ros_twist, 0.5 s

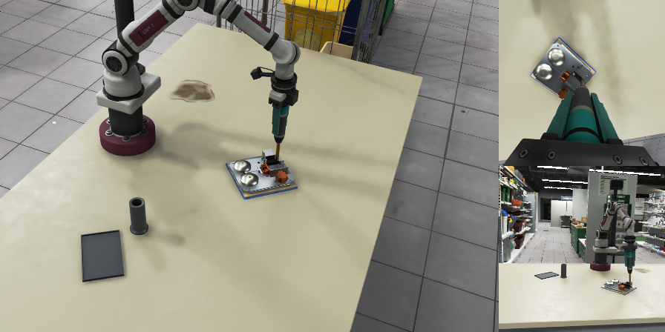R 464 68 919, 1 8 -100, 20 98 8, 33. Camera 786 -1160 1820, -24 73 -64, 93 36 7

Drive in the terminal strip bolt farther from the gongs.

twist: {linear: {x: 0.000, y: 0.000, z: 0.000}, angular: {x: 0.00, y: 0.00, z: 0.00}}
gripper: {position: 0.000}
